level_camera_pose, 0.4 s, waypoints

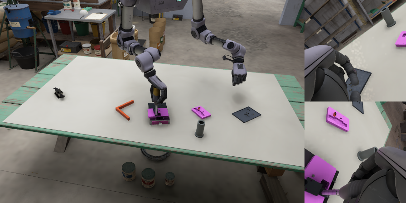R 33 677 970, -17 94 -30, 98 13 -14, 18, tips 16 29 125, 22 63 126, 5 61 125, -12 55 122, -30 57 109. L 520 705 1179, -1 98 -17, 9 17 98, 1, tips 15 -35 108, 22 -58 109, 5 -44 74, -11 -40 66, -27 -37 59. Base. Camera 827, 1 58 82, 100 -1 0
R508669492483594470598513486018t500500500i500500500m500500500r500500500l500500500 L630676545499598483509517598001t500500500i500500500m500500500r500500500l500500500 B500500500

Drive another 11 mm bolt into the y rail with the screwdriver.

R508668493484594470598514489004t506540482i498472487m500490495 Lt500499500
